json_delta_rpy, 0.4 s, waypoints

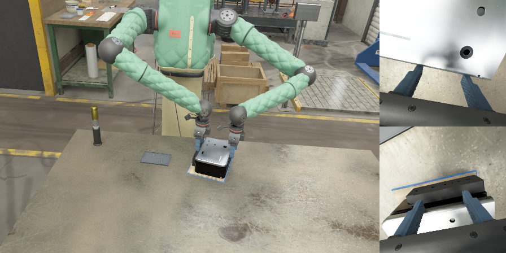R 619 142 94, -1 -2 -100, -97 26 0, 70. L 662 313 95, 1 2 -100, -97 26 -1, 70. Base. Camera 2036 102 1041, -86 -1 -51, -4 100 5

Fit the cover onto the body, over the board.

{"right": {"position": {"x": 1.6, "y": 7.2, "z": -0.2}, "rotation": {"roll": 1.2, "pitch": -0.6, "yaw": 0.0}}, "left": {"position": {"x": -2.9, "y": -7.6, "z": -3.9}, "rotation": {"roll": -1.4, "pitch": 0.4, "yaw": -0.3}}}
